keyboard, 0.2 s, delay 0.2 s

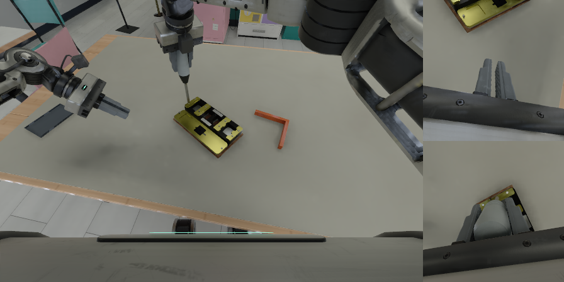R -93 269 460, -13 96 23, 87 0 49, 37. L -270 347 330, 71 71 0, 0 0 -100, 8. Base. Head 0 57. Camera 464, 0 84 55, 100 0 0

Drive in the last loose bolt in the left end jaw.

R> x15
